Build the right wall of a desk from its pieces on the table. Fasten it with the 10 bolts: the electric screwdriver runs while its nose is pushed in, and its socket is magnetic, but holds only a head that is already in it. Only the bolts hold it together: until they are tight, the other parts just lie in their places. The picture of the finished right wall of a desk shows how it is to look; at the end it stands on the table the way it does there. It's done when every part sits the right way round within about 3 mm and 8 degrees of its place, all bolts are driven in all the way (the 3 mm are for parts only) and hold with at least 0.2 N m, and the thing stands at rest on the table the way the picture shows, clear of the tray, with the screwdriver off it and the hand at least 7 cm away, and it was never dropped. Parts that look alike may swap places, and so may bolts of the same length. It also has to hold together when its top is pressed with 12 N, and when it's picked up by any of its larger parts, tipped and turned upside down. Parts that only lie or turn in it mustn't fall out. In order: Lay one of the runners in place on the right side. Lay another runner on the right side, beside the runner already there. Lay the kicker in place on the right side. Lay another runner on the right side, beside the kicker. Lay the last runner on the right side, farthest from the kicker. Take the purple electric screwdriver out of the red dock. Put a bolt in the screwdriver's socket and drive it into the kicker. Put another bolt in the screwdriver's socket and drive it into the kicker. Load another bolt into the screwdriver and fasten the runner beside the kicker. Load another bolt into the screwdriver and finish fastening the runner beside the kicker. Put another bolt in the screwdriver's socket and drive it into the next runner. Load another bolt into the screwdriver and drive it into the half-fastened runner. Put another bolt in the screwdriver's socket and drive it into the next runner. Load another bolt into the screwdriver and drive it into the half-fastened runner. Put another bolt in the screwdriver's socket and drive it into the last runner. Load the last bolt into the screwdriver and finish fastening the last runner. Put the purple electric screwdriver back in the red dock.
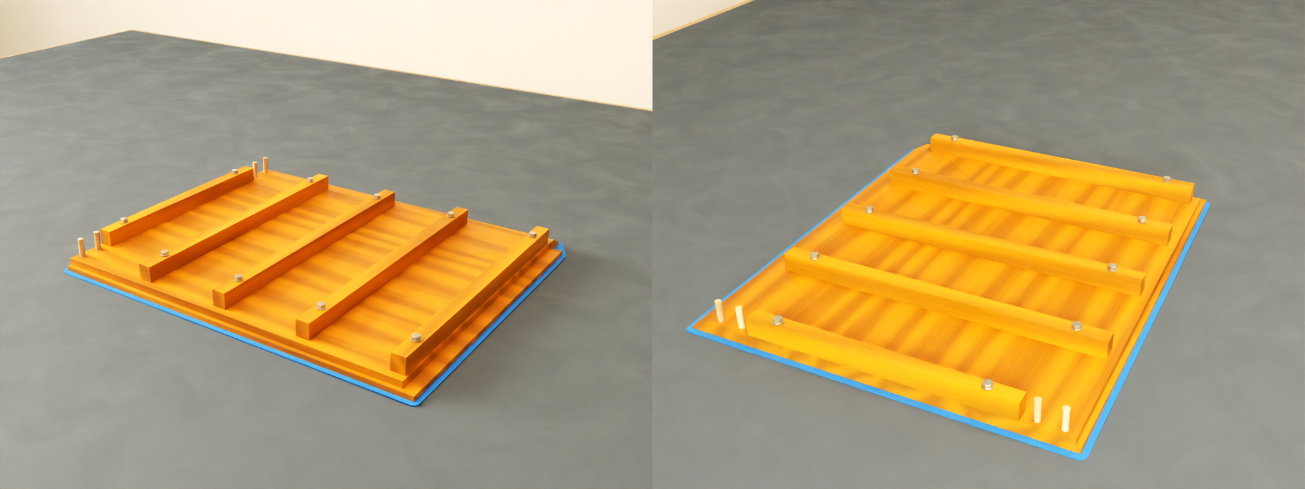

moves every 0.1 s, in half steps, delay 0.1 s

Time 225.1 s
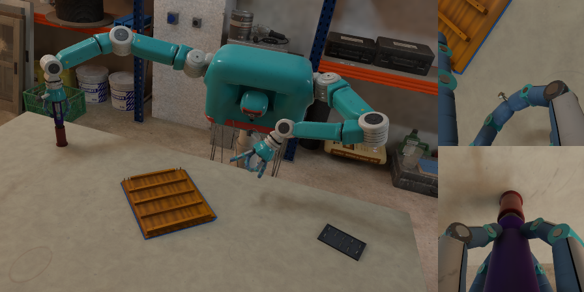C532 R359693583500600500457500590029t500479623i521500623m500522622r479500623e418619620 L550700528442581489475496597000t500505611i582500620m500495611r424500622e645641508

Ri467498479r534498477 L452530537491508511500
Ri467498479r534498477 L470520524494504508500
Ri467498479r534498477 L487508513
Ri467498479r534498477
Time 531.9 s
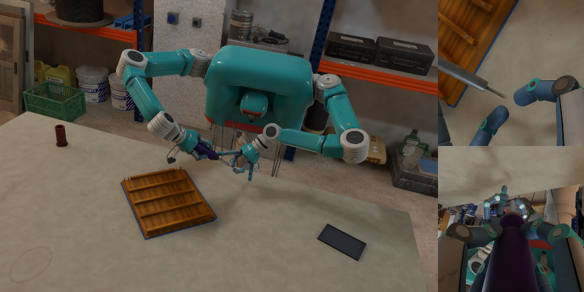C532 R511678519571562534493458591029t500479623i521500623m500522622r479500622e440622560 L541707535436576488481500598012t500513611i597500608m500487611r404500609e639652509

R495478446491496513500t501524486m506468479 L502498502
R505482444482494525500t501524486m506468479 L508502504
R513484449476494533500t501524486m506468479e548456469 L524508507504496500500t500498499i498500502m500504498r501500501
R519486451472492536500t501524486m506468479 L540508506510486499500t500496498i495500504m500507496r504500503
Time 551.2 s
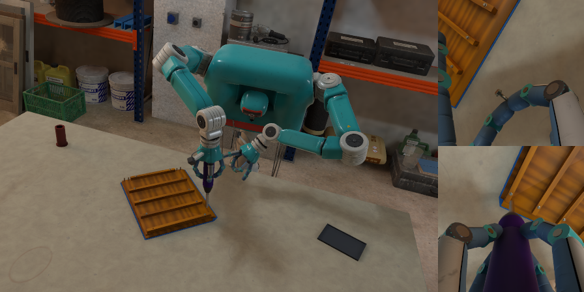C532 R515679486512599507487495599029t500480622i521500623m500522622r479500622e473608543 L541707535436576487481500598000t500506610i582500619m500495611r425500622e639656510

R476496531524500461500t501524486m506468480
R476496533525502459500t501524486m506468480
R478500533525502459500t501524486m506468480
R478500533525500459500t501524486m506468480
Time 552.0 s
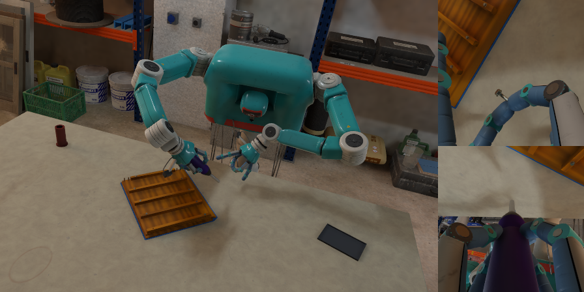C532 R506681501564567539477469592029t500480622i521500623m500522622r479500622e454628549 L541707535436576487480500598000t500506610i582500619m500495611r425500622e639656510

R488502539522500469500t501524486m506468479
R494504538516500475500t501524486m506468479
R504506536509500485500t501524486m506468479
R512506537t501524486m506468479e479500515
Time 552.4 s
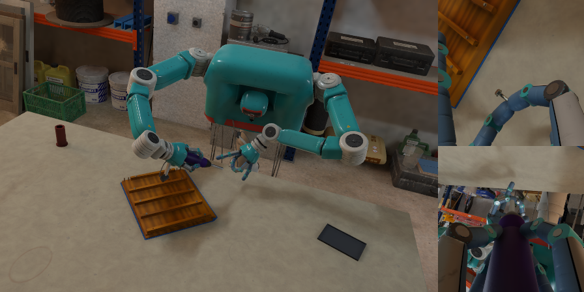C532 R505682509575548546470463588029t500480622i521500623m500522622r479500622e449635552 L541707535436576487480500598000t500506610i582500619m500495611r425500622e639656510

R512504531502500498500t501524486m506468479
R509504523t501524486m506468479
Rt501524486m506468479
R502496504t501524486m506468479
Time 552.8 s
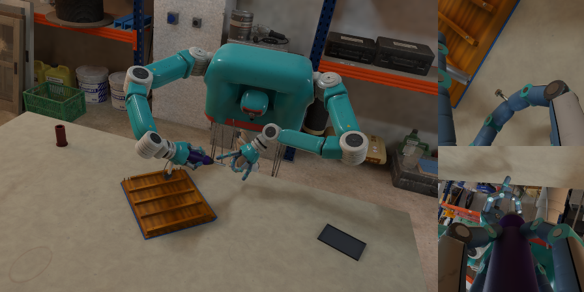C532 R506684513575547546470462588029t500480622i521500623m500522622r479500622e446634555 L541707535436576487480500598000t500506610i582500619m500495611r425500622e639656510

Rt501524486m506468479
Rt501524486m506468479
Rt501524486m506468479
Rt501524486m506468479
R500496502t501524486m506468479
Rt501524486m506468479
Rt501524486m506468479
Rt501524486m506468479
Rt501524486m506468479
Rt501524486m506468479
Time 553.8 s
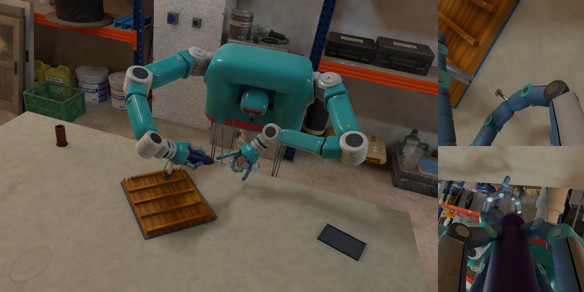C532 R507683513575547546470462588029t500479622i521500623m500522622r479500622e446634555 L541707535436576487480500598000t500506610i582500619m500495611r425500622e639656510

Rt501524486m506468479
Rt501524486m506468479
Rt501523486m506468479
Rt501523486m506468479
Rt501524486m506468479
Rt501524486m506468479
Rt501523486m506468479
Rt501523486m506468479
Rt501523486m506468479
Rt501523486m506468479
Rt501523486m506468479
Rt501523486m506468479
Rt501523487m506468480r531500480
Rt501523487m506468480
R502494504496498500500t501523486m506468479
R506492506490496499500t501523486m506468479
R509488513482494499500t501523486m506468479
R513484519474490498500t501523486m506468479
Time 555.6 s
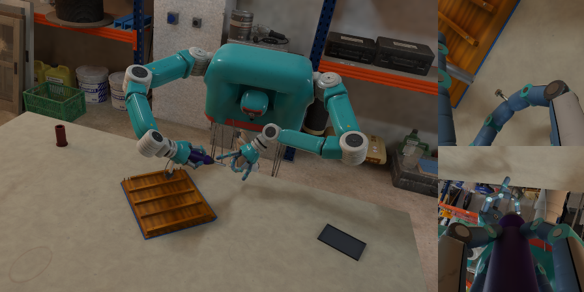C532 R508683515574551545467469589029t500479622i521500622m500522622r479500622e445633556 L541707534436576487480500598000t500506610i582500619m500495611r425500622e639656510

R515482523468488498500t501523486m506468479
R515482523466490498500t501523486m506468479
R513486521474492498500t501523486m506468479
R511492515484494499500t501523486m506468479
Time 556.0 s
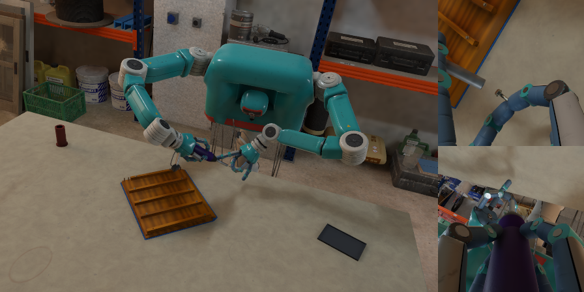C532 R511680519571559538460489591029t500479622i521500622m500522622r479500622e440629560 L541707535436576487481500598000t500506610i582500619m500495611r425500622e639656510

R507496508490496499500t501523486m506468479
R506496506t501523486m506468479 L502496502
Rt501523487m506468479
Rt501523487m506468479
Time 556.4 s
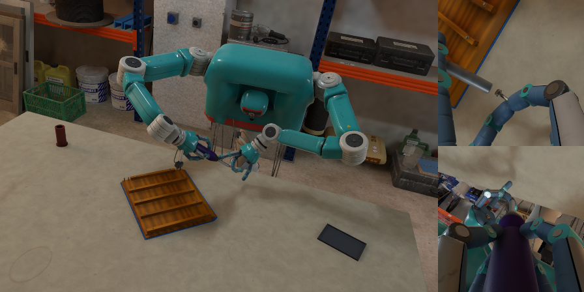C532 R512681520571561537459493591029t500479622i521500622m500522622r479500622e439628561 L541707535436576487480500598000t500506610i582500619m500495611r425500622e639656510

Rt501523487m506468479
Rt501523487m506468479
Rt501523487m506468479
Rt501523487m506468479
Rt501523487m506467479
Rt501523487m506467479 L500496502
Rt501523487m506467479
Rt501523487m506468479
Rt501523487m506467479
Rt501523487m506467479
Rt501523487m506467479
Rt501523487m506467479
Rt501523487m506467479
Rt501523487m506467479r531501480
R504496502t501523487m506467479r531501480
R506498504t501523487m506467479r531501480
R506498506t501523487m506467479r531501480
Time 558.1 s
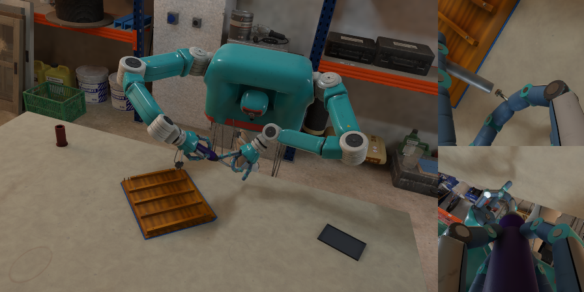C532 R512681520571560537459493591029t500479622i521500623m500522622r479500622e439629561 L541707535436576487480500598000t500506610i582500619m500495611r425500622e639656510

R504496504t501523487i466501477m506467479r531501480
R502496502t501523487i466501477m506467479r531501480
R502498502t501523487i466501477m506467479r531501480
R502498502492492496500t501523487i466501477m506467479r531501480
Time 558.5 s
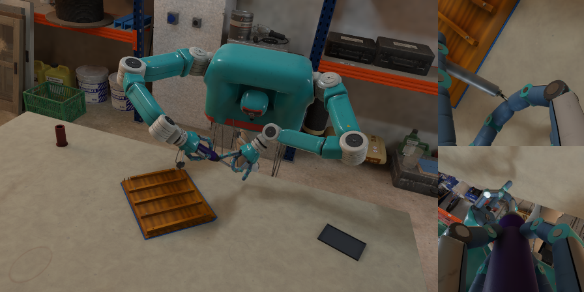C532 R513682521571560537459493591029t500479622i521500622m500522622r479500622e439629561 L541707535436576487480500598000t500506610i582500619m500495611r425500622e639656510

R502496502485486491500t501523487i466501477m506467479r531501480
R502494502498498498500t501523487i466501477m506467479r531501480
R502496504515514509500t501523487i466501477m506467479r531501480
R502496502521520511500t501523487i466501477m506467479r531501480
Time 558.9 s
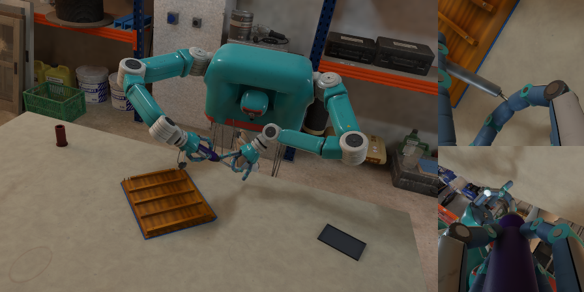C532 R513682521571560537456496590029t500479622i521500622m500522622r479500622e439629561 L541707535436576487480500598000t500506611i582500619m500495611r425500622e639656510

R502496502517516509500t501523487i466501477m506467479r531501480
R502496502502502500500t501523487i466501477m506467479r531501480
R502496502488488493500t501523487i466501477m506467479r531501480
R500496502488488493500t501523487i466501477m506467479r531501480
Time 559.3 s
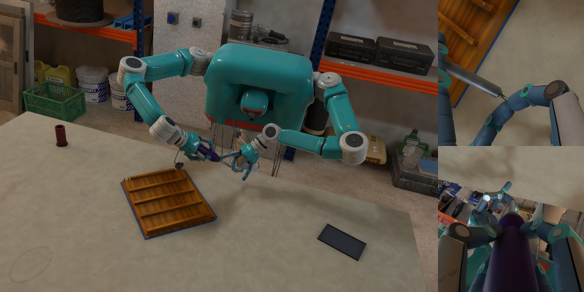C532 R513682521571560537462488592029t500479622i521500622m500522622r479500622e439629561 L541707535436576487480500598000t500506611i582500619m500495611r425500622e639656510

Rt501523487i466501477m506467479r531501480
Rt501523487i466501477m506467479r531501480
Rt501523487i466501477m506467479r531501480
Rt501523487i466501477m506467479r531501480
Rt501523487i466501477m506467479r531501480
Rt501523487i466501477m506467479r531501480
Rt501523487i466501477m506467479r531501480
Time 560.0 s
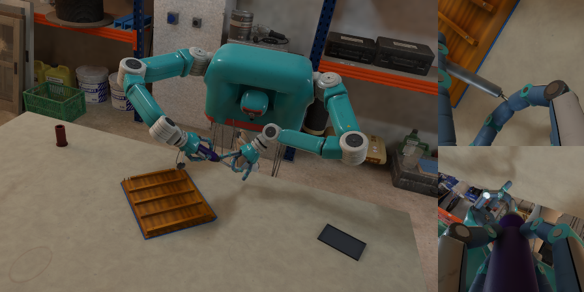C532 R513682521571560537459493591029t500479622i521500622m500522622r479500622e439630561 L541707535436576487480500598000t500506611i582500619m500495611r425500622e639656510

Rt501523487i466501477m506467479r531501480
Rt501523487i466501477m506467479r531501480
Rt501523487i466501477m506467479r531501480
Rt501523487i466501477m506467479r531501480
Rt501523487i466501477m506467479r531501480
Rt501523487i466501477m506467479r531501480
Rt501523487i466501477m506467479r531501480
Rt501523487i466501477m506467479r531501480
Rt501523487i466501477m506467479r531501480
Rt501523487i466501477m506467479r531501480
Rt501523487i466501477m506467479r531501480
Rt501523487i466501477m506467479r531501480
Rt501523487i466501477m506467479r531501480
Rt501523487i466501477m506467479r531501480
Rt501523487i466501477m506467479r531501480
Rt501523487i466501477m506467479r531501480
Rt501523487i466501477m506467479r531501480
Rt501523487i466501477m506467478r531501480
Rt501523487i466501477m506467478r531501480
Rt501523487i466501477m506467478r531501480
Rt501523487i466501477m506467479r531501480
Rt501523487i466501477m506467478r531501480
Rt501523487i466501477m506467478r531501480
Rt501523487i466501477m506467478r531501480
Rt501523487i466501477m506467478r531501480
Rt501523487i466501477m506467478r531501480
Rt501523487i466501477m506467478r531501480
Rt501523487i466501477m506467478r531501480
Rt501523487i466501477m506467478r531501480
Rt501523487i466501477m506467478r531501480
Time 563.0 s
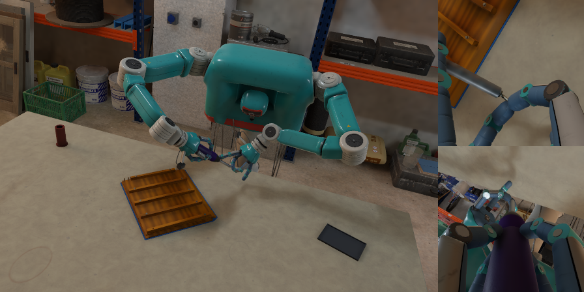C532 R513682521571560537459493591029t500479622i521500622m500522622r479500622e439630561 L541707535436576487480500598000t500506611i582500619m500495611r425500622e639656510

Rt501523487i466501477m506467478r531501480 Lt500497498m500505496
Rt501523487i466501477m506467478r531501480 Lt500499499m500502498
Rt501523487i466501477m506467478r531501480 Lt500501500m500499500
Rt501523487i466501477m506467478r531501480 Lt500502500m500498500
Rt501523487i466501477m506467478r531501480 Lt500504500m500496500
Rt501523487i466501477m506467478r531501480 L500498502t500504500m500495500
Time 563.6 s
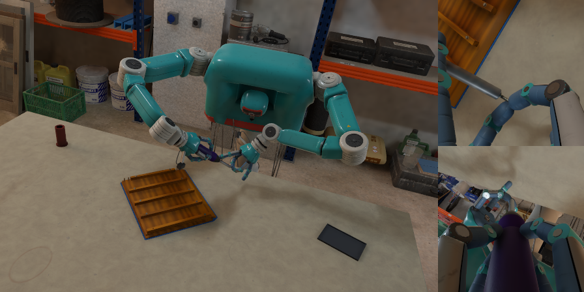C532 R513682521571560537459493591029t500479622i521500622m500522622r479500622e439630561 L541707535436576487480500598001t500507611i582500619m500494611r425500622e639656510

Rt501523487i466501477m506467478r531501480 Lt500505500i506500496m500495500r491500495
Rt501523487i466501477m506467478r531501480 Li510500493m500496501r488500494
Rt501523487i466501477m506467478r531501480 Li511500492r488500493
Rt501523487i466501477m506467478r531501480 Lr489500492
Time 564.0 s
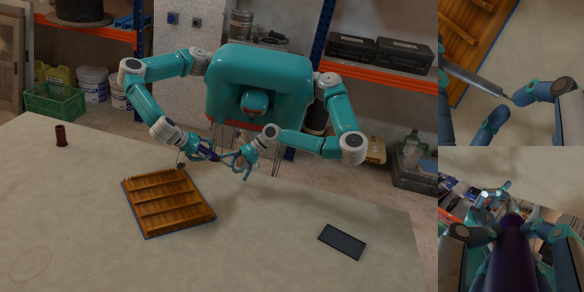C532 R513682521571560537459493591029t500479622i521500622m500522622r479500622e439630561 L541707535436576487480500598011t500513611i588500615m500488611r415500617e639656510

Rt501523487i466501477m506467478r531501480 Li506500495r491500493
R498490500t501523487i466501477m506467478r531501480 Lr493500494
R492486498t501523487i466501477m506467478r531501480
R484478493t501523487i466501477m506467478r531501480 Lr498500498
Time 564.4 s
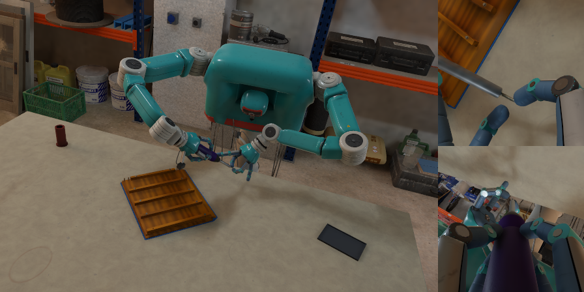C532 R513682521571560537459493591029t500479622i521500622m500522622r479500622e439629561 L541707535436576487480500598012t500513611i595500610m500488611r406500610e639656510

R477472485t501523487i466501477m506467478r531501480 Li501500499
R476470468498500500500t501523487i466501477m506467478r531501480
R479472457498500504500t501523487i466501477m506467478r531501480
R474472460495504514500t501523487i466501477m506467478r531501480e519470483
